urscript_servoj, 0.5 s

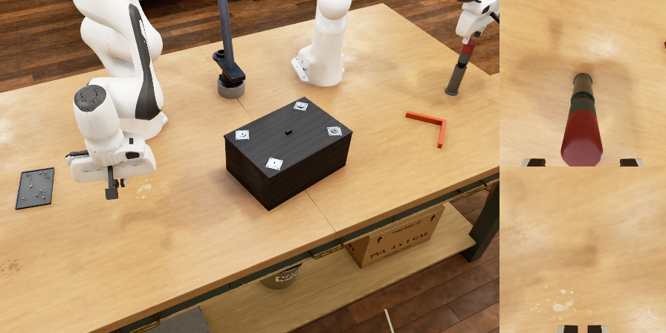R joints -53 -5 34 159 8 28 -11, 416 -493 134, -2 3 -100, -27 -96 -2, 7. L joints -56 -4 4 140 0 44 -38, 348 736 227, 0 0 -100, 25 -97 -1, 56. Camera 1279 -528 998, -64 30 -71, 43 91 0
servoj([-0.9288, -0.0871, 0.5910, 2.7676, 0.1440, 0.4822, -0.1911]) # right
rq_move(232) # right
servoj([-0.9826, -0.0702, 0.0649, 2.4502, 0.0081, 0.7596, -0.6619]) # left
rq_move(78) # left

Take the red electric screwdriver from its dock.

servoj([-1.0715, -0.0280, 0.4041, 2.7621, 0.0115, 0.4404, -0.4189]) # right
rq_move(228) # right
servoj([-0.9826, -0.0706, 0.0650, 2.4504, 0.0074, 0.7593, -0.6610]) # left
